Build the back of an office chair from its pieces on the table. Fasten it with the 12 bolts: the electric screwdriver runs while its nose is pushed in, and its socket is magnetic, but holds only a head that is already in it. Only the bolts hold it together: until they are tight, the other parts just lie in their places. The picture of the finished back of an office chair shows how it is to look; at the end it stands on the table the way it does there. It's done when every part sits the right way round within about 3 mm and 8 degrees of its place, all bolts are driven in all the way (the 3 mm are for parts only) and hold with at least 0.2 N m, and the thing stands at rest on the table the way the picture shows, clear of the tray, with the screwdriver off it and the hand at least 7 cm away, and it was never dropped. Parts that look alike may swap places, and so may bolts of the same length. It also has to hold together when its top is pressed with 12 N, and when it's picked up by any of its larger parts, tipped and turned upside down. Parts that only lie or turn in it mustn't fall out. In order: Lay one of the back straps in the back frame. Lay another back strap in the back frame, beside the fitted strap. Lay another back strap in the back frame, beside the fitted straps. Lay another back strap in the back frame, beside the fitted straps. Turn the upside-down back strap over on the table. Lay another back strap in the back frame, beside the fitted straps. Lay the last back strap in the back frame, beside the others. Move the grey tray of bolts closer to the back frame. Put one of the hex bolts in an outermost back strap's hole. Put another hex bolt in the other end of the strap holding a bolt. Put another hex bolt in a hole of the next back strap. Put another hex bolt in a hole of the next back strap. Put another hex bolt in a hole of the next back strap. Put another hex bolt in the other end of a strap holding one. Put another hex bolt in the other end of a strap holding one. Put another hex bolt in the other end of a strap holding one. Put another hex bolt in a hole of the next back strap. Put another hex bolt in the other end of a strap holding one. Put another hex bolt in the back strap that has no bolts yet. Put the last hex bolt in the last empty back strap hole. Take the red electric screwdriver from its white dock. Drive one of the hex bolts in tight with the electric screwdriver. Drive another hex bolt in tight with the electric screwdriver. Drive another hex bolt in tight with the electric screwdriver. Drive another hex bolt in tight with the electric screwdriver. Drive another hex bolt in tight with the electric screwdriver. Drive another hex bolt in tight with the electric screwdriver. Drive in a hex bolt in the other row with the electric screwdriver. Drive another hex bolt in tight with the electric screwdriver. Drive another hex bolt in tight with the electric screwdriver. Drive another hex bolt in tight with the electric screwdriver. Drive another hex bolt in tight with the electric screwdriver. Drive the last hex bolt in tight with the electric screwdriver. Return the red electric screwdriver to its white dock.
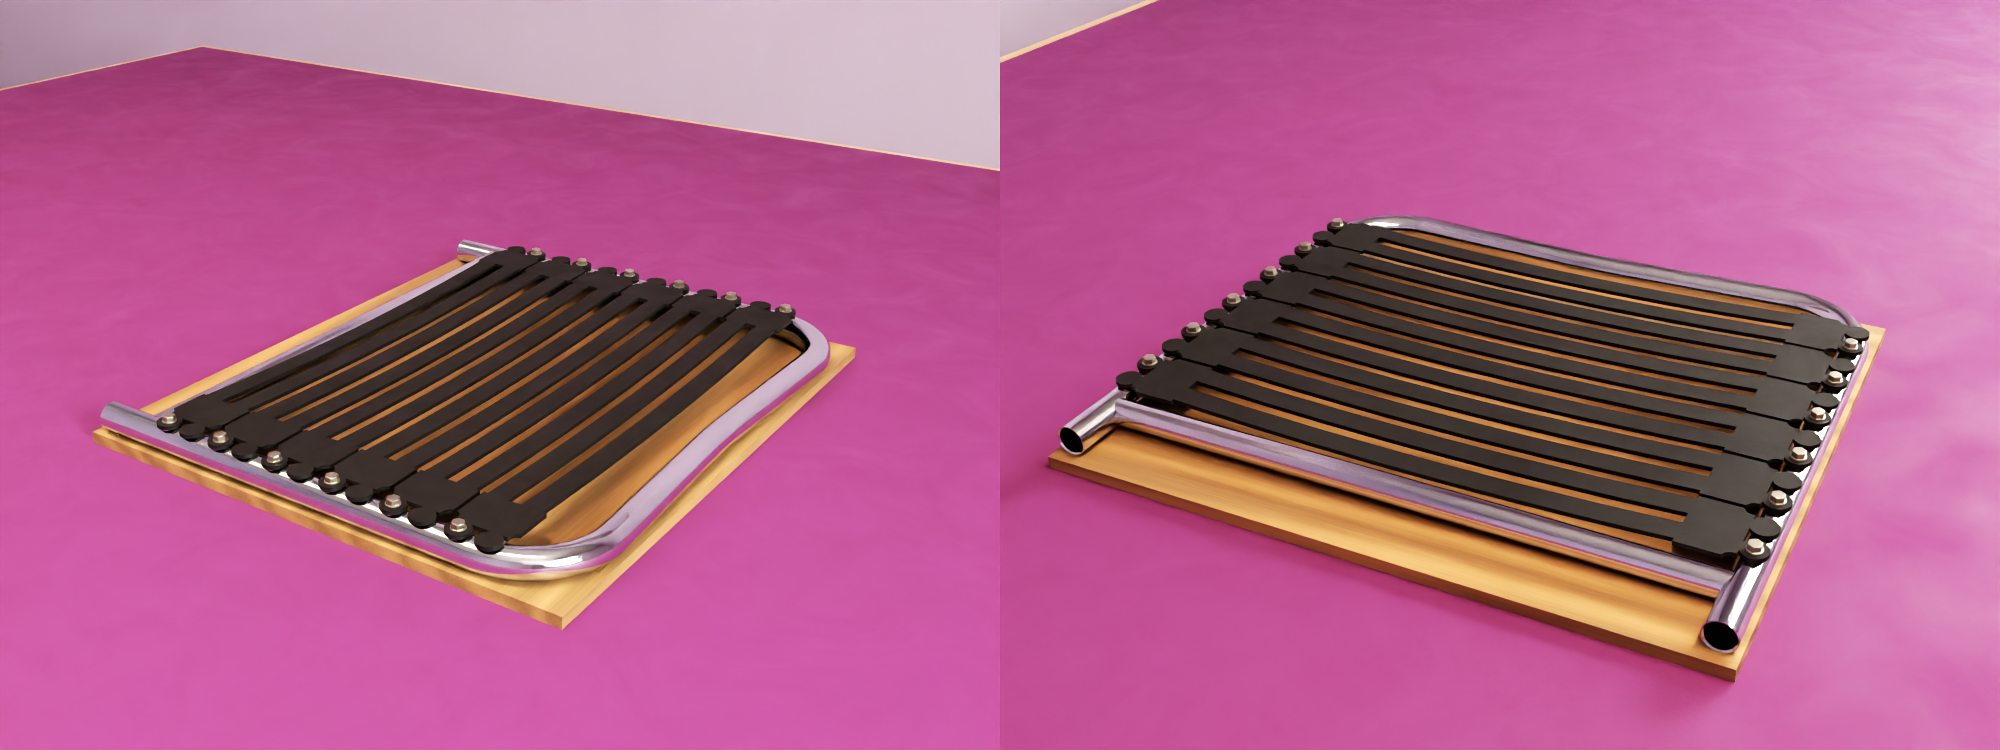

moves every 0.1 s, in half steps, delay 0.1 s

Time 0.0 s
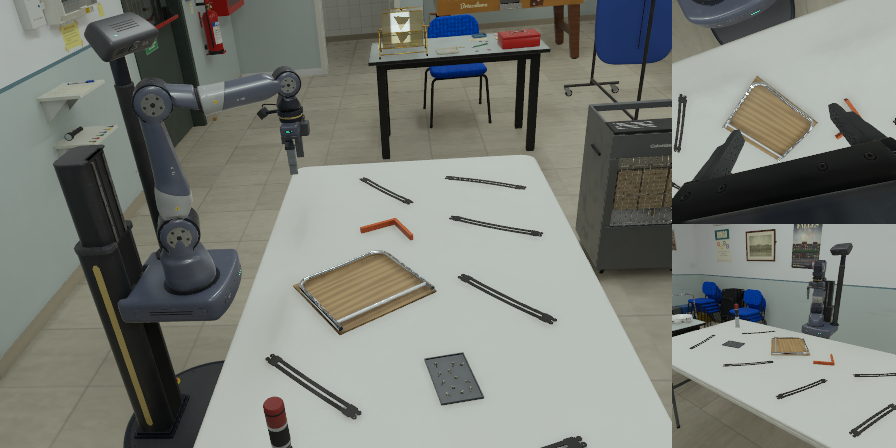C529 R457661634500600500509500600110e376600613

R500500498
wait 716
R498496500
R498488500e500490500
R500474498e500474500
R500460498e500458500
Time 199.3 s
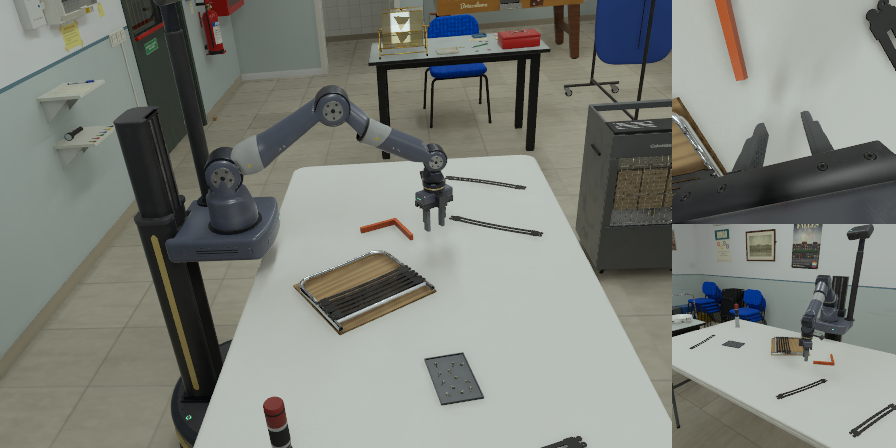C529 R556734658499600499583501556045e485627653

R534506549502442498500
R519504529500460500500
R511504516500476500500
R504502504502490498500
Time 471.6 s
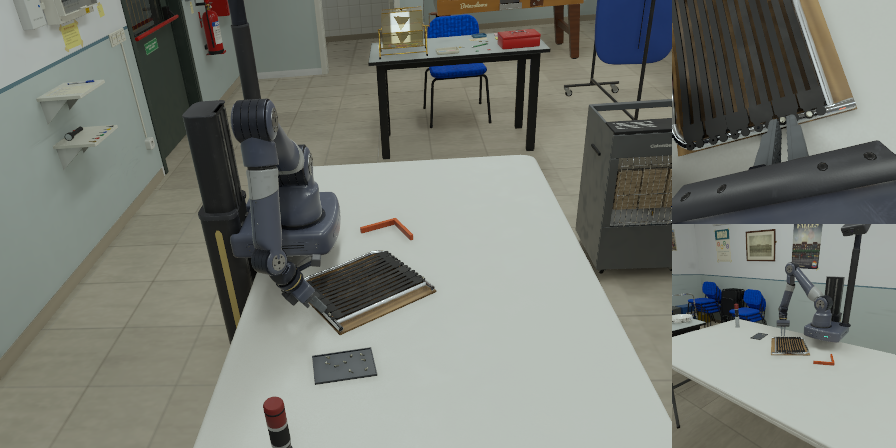C529 R467740574545585526549500413010e443608578

R502492498
R502496498
hold
hold
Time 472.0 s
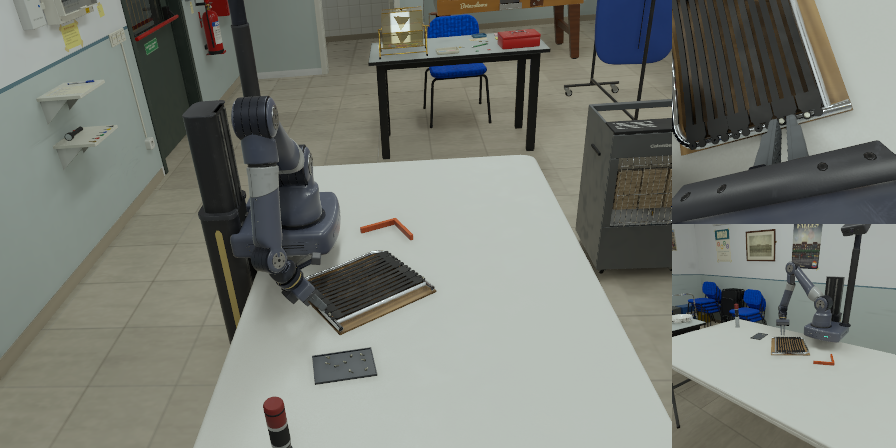C529 R468739573545585526549500413010e443607579

hold
hold
hold
hold
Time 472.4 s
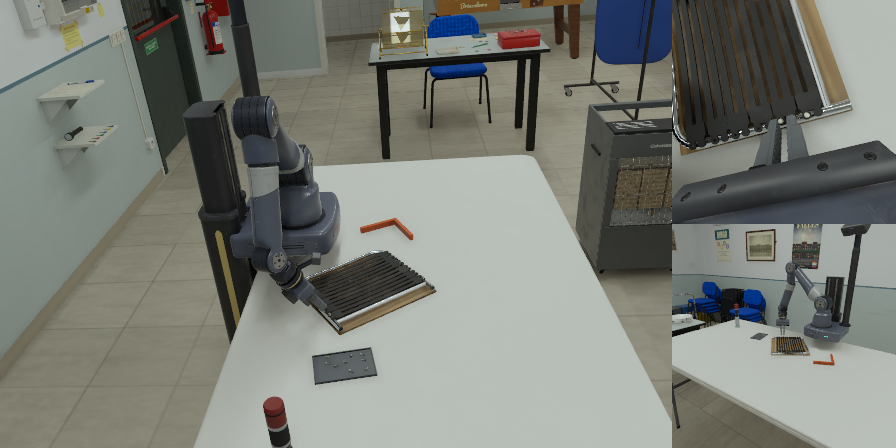C529 R468739573545585526549500413010e443607579

hold
hold
hold
hold
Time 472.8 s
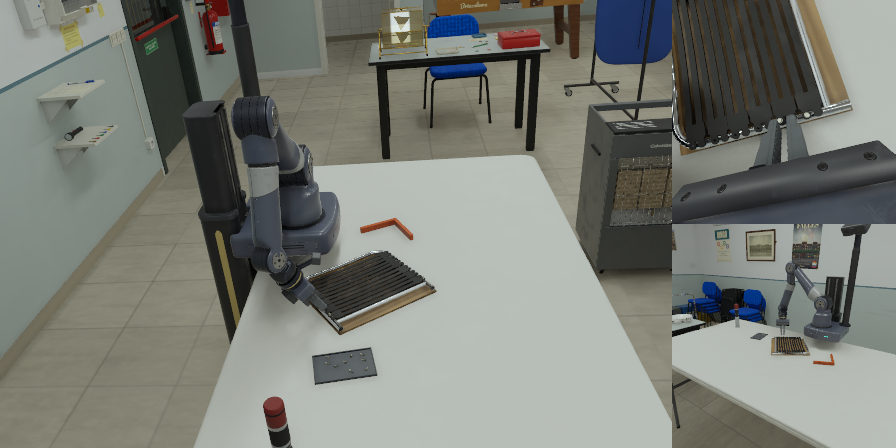C529 R468739573545585526549500413010e443607579

hold
hold
hold
hold
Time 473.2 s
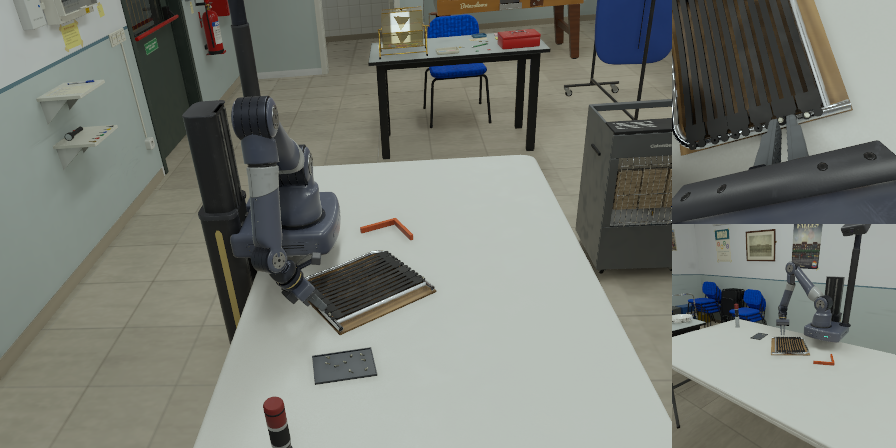C529 R468739573545585526549500413010e443607579

hold
hold
hold
hold
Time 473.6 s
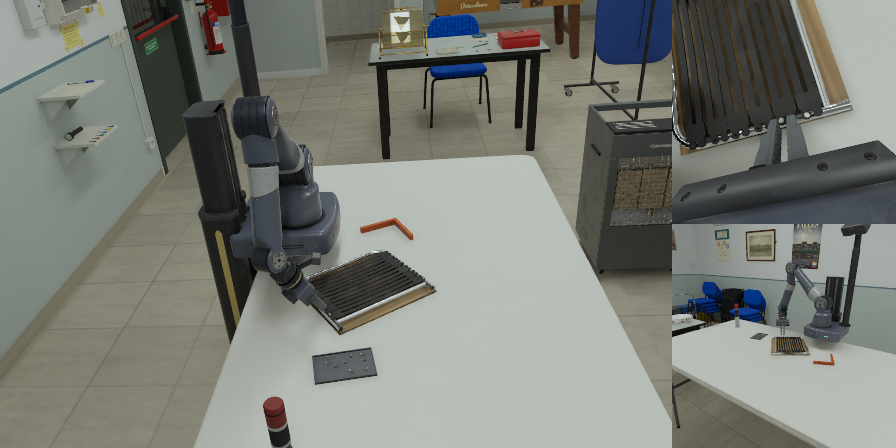C529 R468739573545585526549500413010e443607579

hold
hold
hold
hold
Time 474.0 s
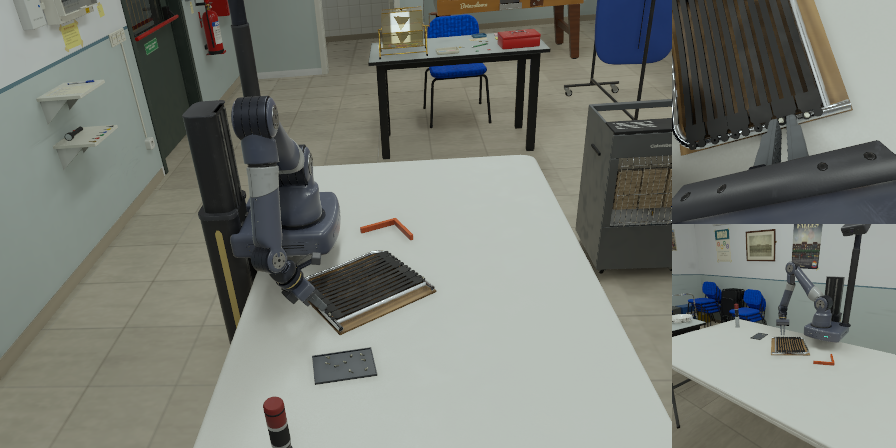C529 R468739573545585526549500413010e443607579

hold
hold
hold
hold
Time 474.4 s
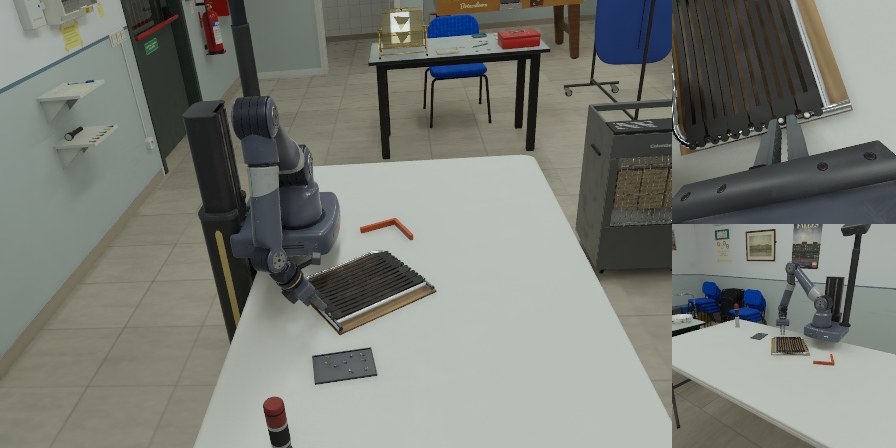C529 R468739573545585526549500413010e443607579

hold
hold
hold
hold
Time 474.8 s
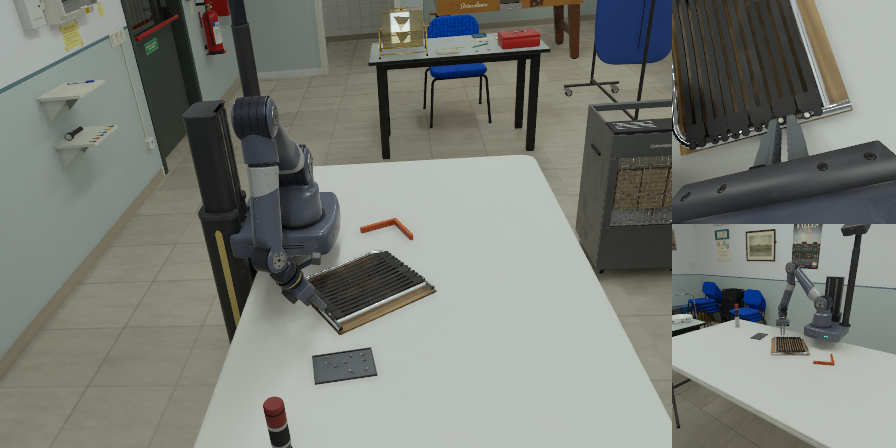C529 R468739573545585526549500413010e443607579

hold
hold
hold
hold
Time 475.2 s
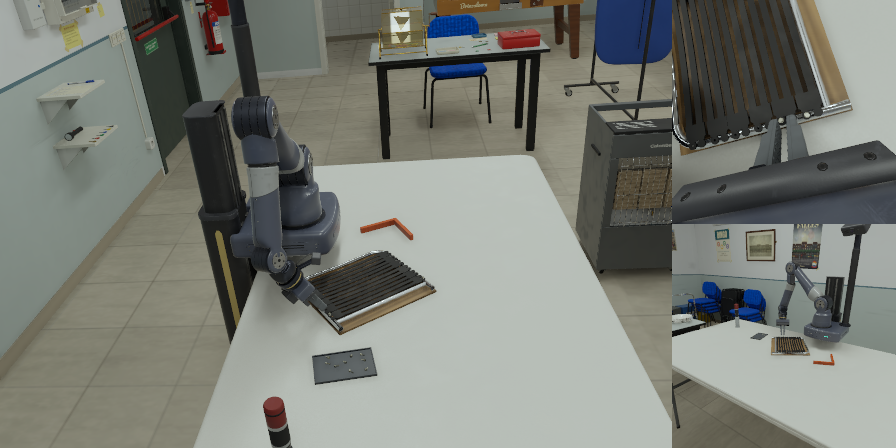C529 R468739573545585526549500413010e443607579

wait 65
R500498500
R506488494502500502500
R511476486506502506500
R521474471517504513500
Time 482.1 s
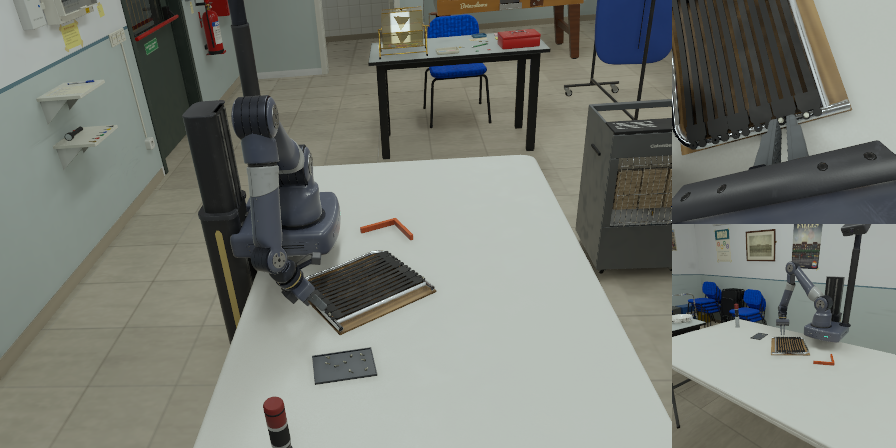C529 R468738573545585526549501413010e444606579

R530482459527504521500
R538490446532506535500
R537496440530508545500
R535500438524510551500
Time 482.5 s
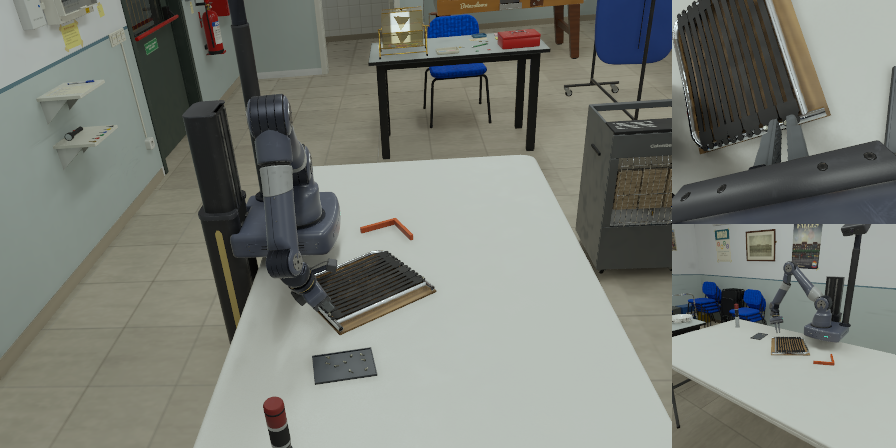C529 R474734564532586540544524413010e454608578

R532504445516512553500
R532502445508516558500
R530502447503518560500
R528502447497518560500
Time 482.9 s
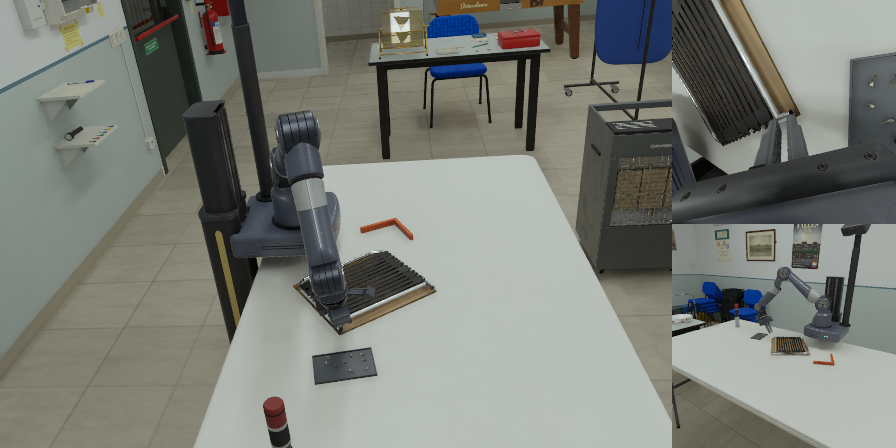C529 R481734550500586551520550416010e469618572

R524504449488520559500
R522508453482522557500
R524512455478524557500
R522518457474524555500
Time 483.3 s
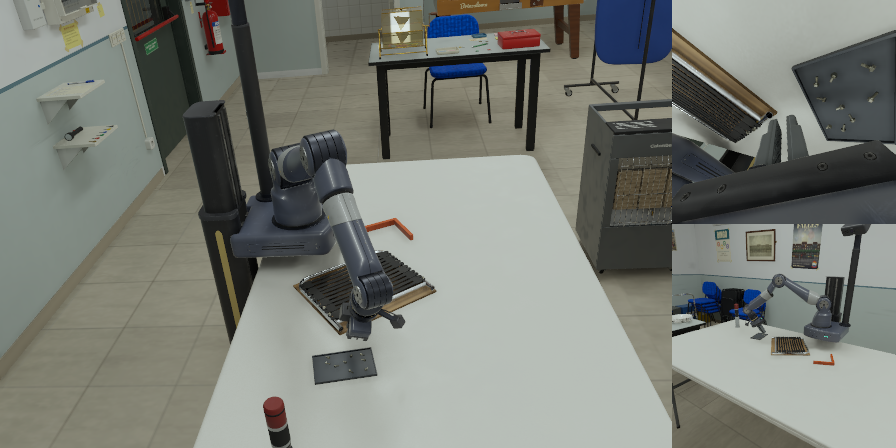C529 R487735539469582547484545412010e482630569

R518524457472524553500
R513522465472522545500
R511516476473520535500
R507508484479514525500
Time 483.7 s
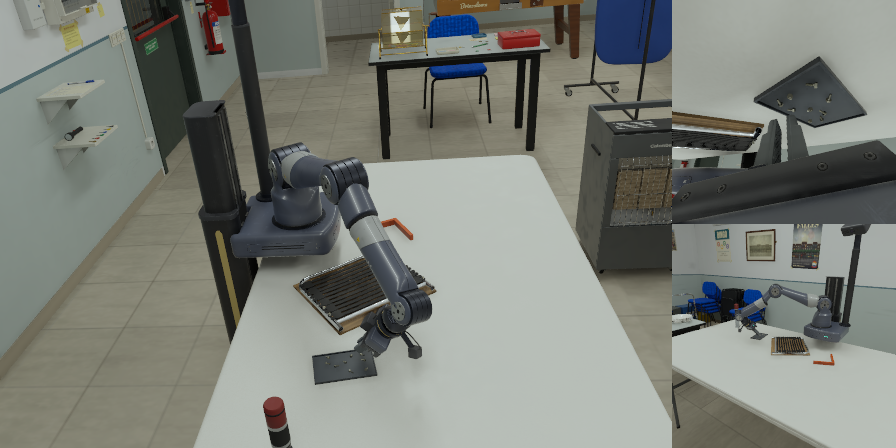C529 R491740529446574540456515412010e491648568

R504506492489508514500
R502504498494504506500
R500500500
hold
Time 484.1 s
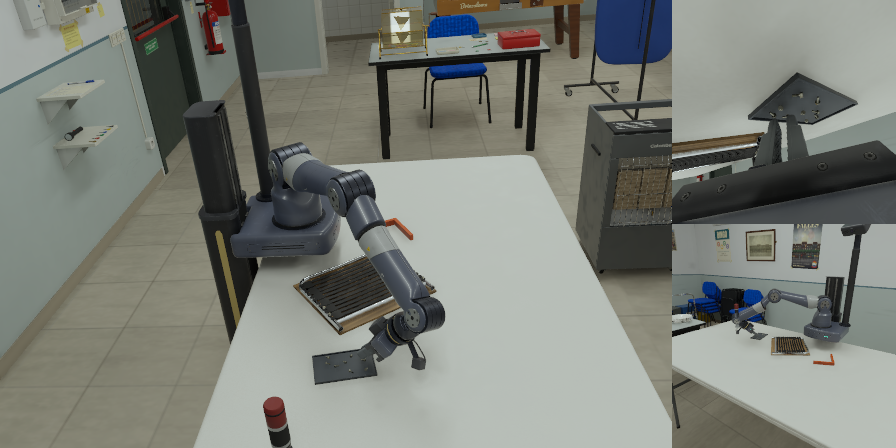C529 R492741526439570537448499415010e494654568

hold
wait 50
R498502502
R496506500
R496508500
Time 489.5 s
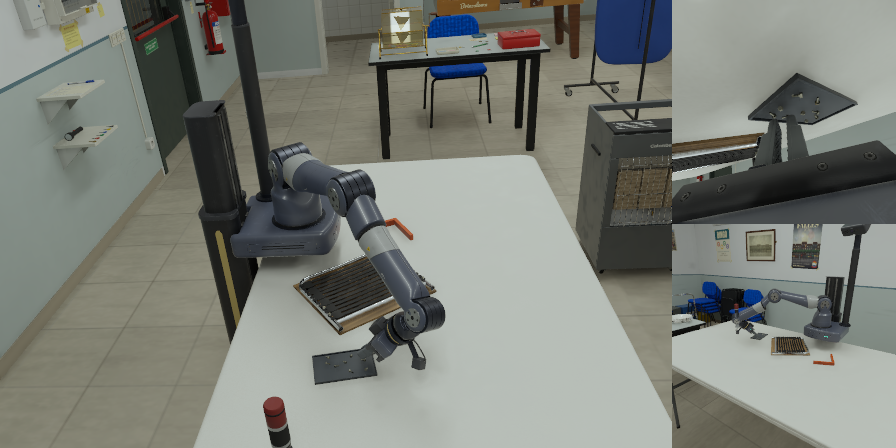C529 R492742526439571536448499415010e494654568

R498508500
R500506500
R500506502
R500506504
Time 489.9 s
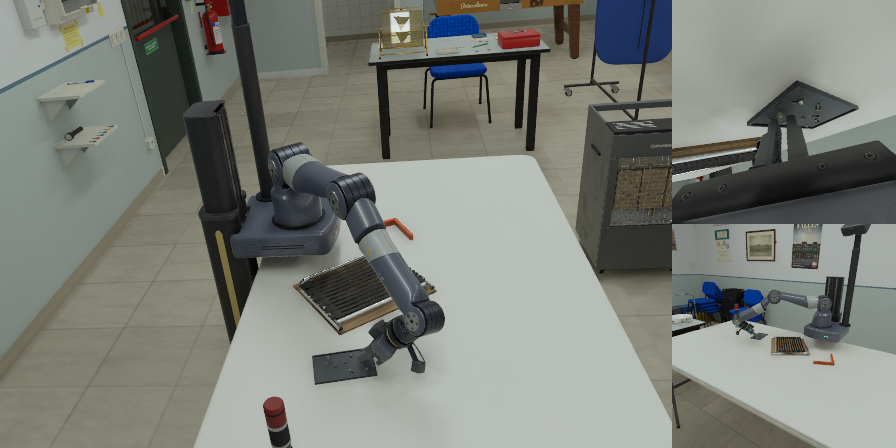C529 R492744526439571536448499415010e494656568

hold
R500502502
R500502502
R500504502
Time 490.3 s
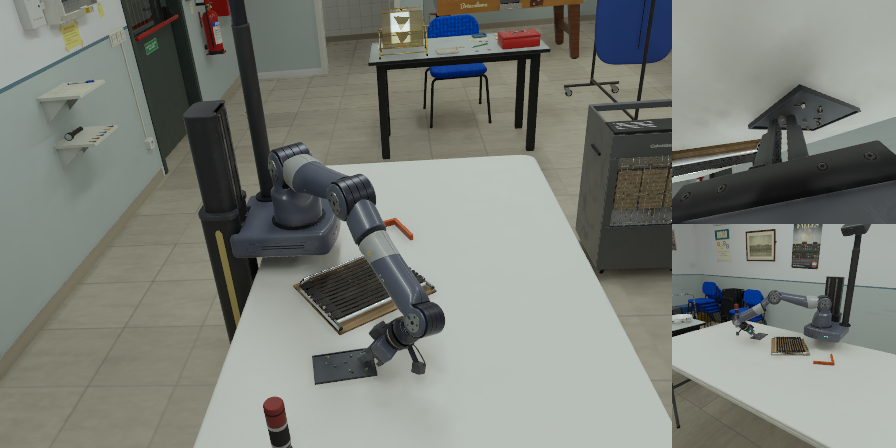C529 R492745526439571536448499415010e494657568

hold
R498500500
R498500500
R498500500500498500490
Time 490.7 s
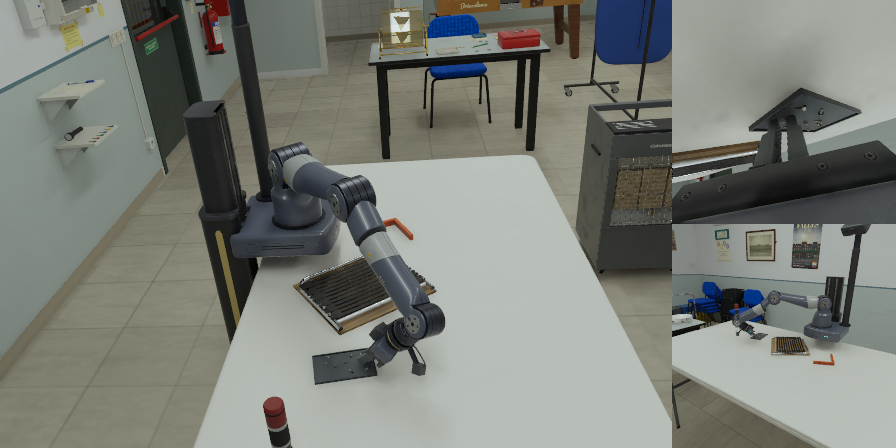C529 R492745526439571536448499415011e494658568

hold
R500500500500500500500
hold
hold
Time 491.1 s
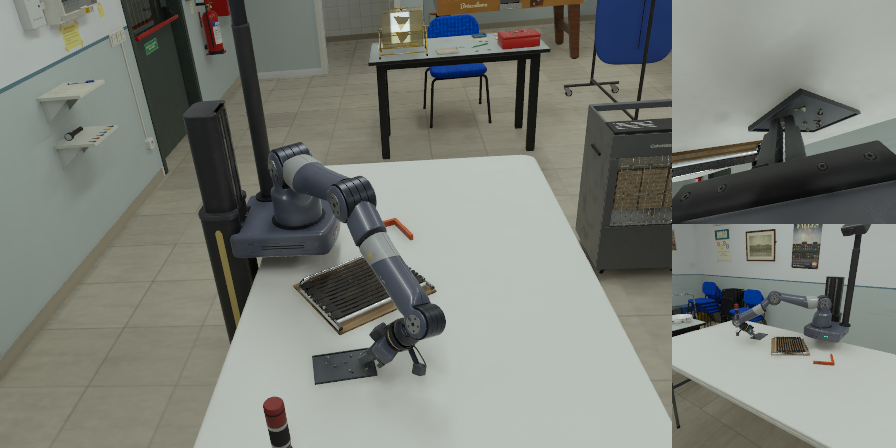C529 R492745526439570536449500414006e494658568

R498500502
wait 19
R498498502
R498494502
R498486500
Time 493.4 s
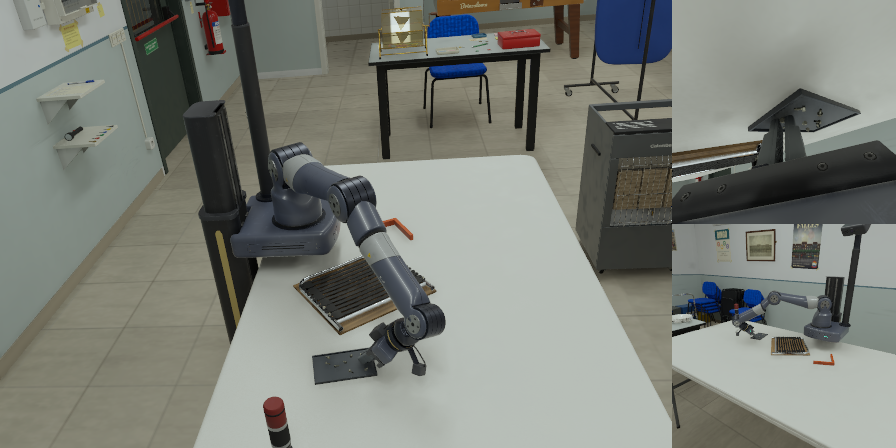C529 R492745526439570536449500414006e494658567

R498480502502500498500
R496478510508496492500
R493478520513490483500
R485478531523484471500
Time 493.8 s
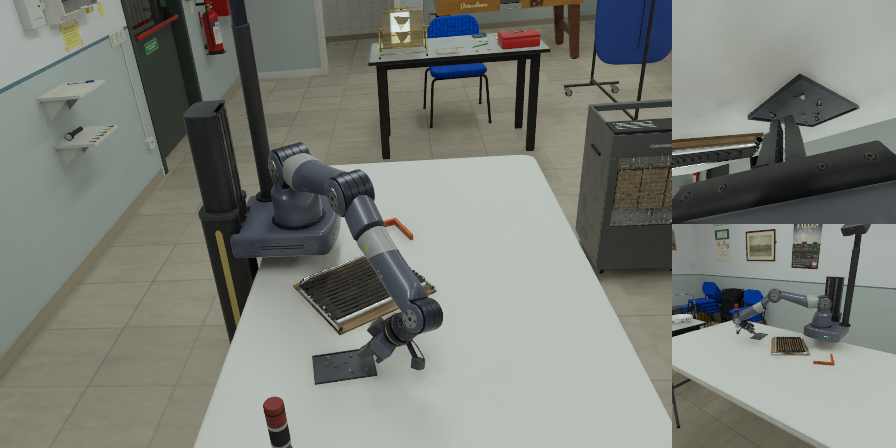C529 R492741527441572538451505413006e493654568

R480478541530478459500
R478476549530476451500
R474474555530476445500
R473476561526476443500
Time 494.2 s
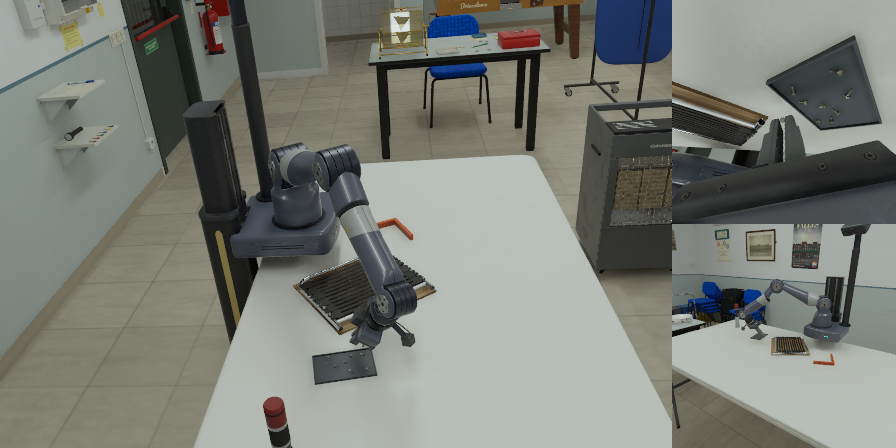C529 R488737537459579545473537411006e487638569

R473482563520478441500
R473490565515480439500
R471496567509482438500
R469500569503484440500
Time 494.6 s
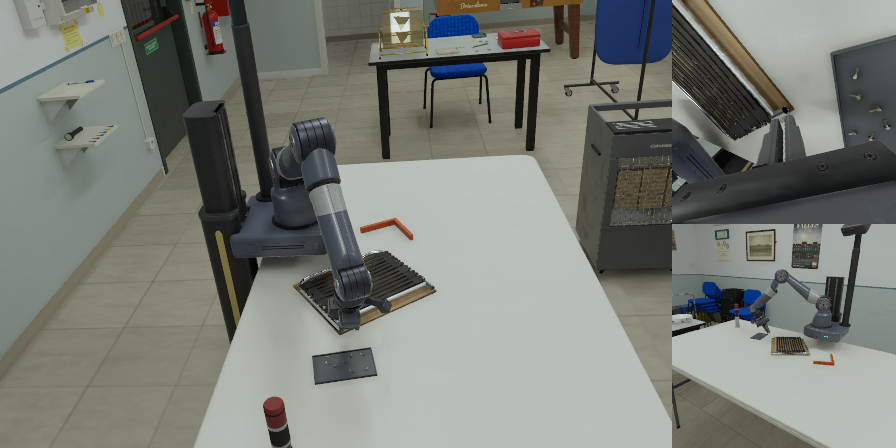C529 R481734551488584552509553416006e475621572

R465502570496486442500
R461504572487490440500
R459506570482492445500
R457508568474492453500
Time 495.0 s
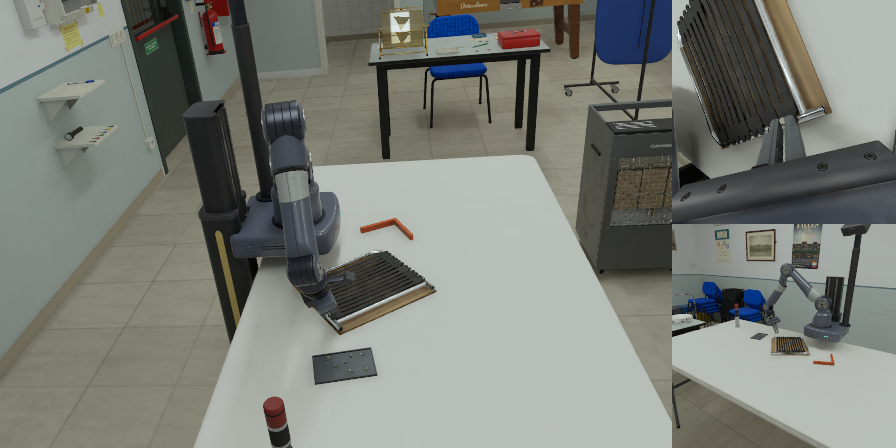C529 R474735566522585547538537415006e459611576

R457508564470494459500
R464510552471496471500
R475512535475496483500
R485514525484494493500
